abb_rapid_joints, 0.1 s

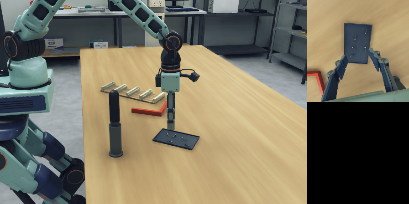R joints 47 42 32 98 -29 46 16, 517 -211 840, 5 -1 -100, -31 -95 0, 65. Torso joints 305. Base. Camera 230 -1149 1330, 21 89 -40, 97 -22 2
MoveAbsJ [46.6,41.7,31.6,97.8,-28.9,45.7,15.7], vmax, fine, tool0;
g_MoveTo 65.0;
Set_torso [305.0];
Set_base [0.0,0.0,0.0];

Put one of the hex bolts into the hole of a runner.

MoveAbsJ [46.3,38.8,29.2,103.3,-31.9,35.4,24.6], vmax, fine, tool0;
g_MoveTo 25.1;
Set_base [0.0,0.2,0.0];
